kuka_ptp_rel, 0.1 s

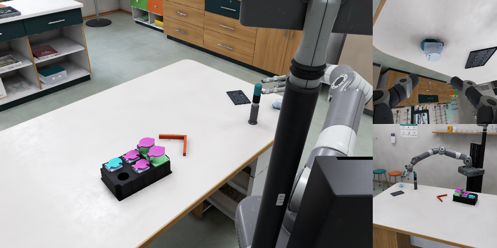R joints 35 66 39 54 -30 33 -109, 939 -199 129, 67 11 -73, 0 99 14, 61, tips 0 -43 176, 30 125 157, 0 41 178, -30 125 157. Torso joints 679. Base. Camera -495 347 915, 82 -2 -57, -2 -100 1

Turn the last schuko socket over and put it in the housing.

PTP_REL {A1 -0.09, A2 0.96, A3 -0.12, A4 -0.07, A5 0.02, A6 -0.95, A7 0.07}
GRIP(60.5)
